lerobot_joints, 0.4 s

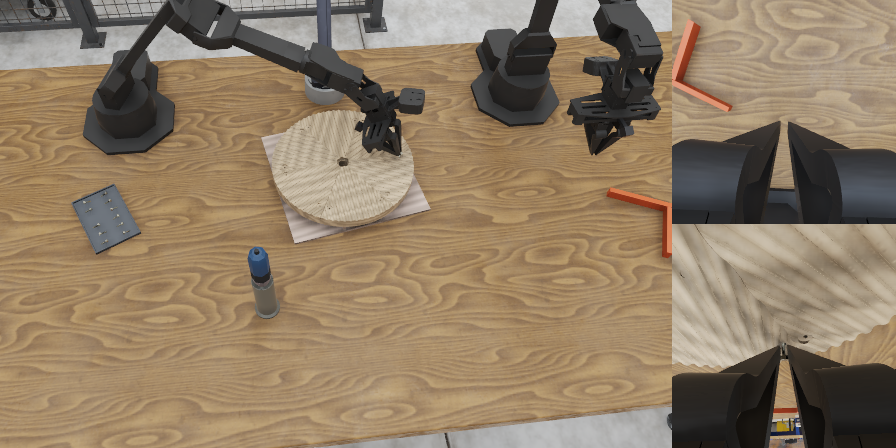R joints 72 40 67 -3 40 5, 259 134 820, 20 50 -84, -94 35 -1, 6. L joints 0 -7 103 0 78 0, 401 468 955, 9 0 -100, -1 -100 0, 6. Camera 1031 -111 1744, -54 8 -84, 11 99 2
{"right_j1.pos": 72.4, "right_j2.pos": 40.1, "right_j3.pos": 66.9, "right_j4.pos": -3.0, "right_j5.pos": 40.4, "right_j6.pos": 4.6, "right_grip.pos": 9, "left_j1.pos": 0.5, "left_j2.pos": -6.7, "left_j3.pos": 103.3, "left_j4.pos": -0.3, "left_j5.pos": 78.2, "left_j6.pos": -0.1, "left_grip.pos": 9}

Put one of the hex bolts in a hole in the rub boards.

{"right_j1.pos": 72.4, "right_j2.pos": 40.6, "right_j3.pos": 66.5, "right_j4.pos": -2.9, "right_j5.pos": 40.5, "right_j6.pos": 4.5, "right_grip.pos": 0, "left_j1.pos": 0.5, "left_j2.pos": -6.7, "left_j3.pos": 103.3, "left_j4.pos": -0.3, "left_j5.pos": 78.2, "left_j6.pos": -0.1, "left_grip.pos": 10}
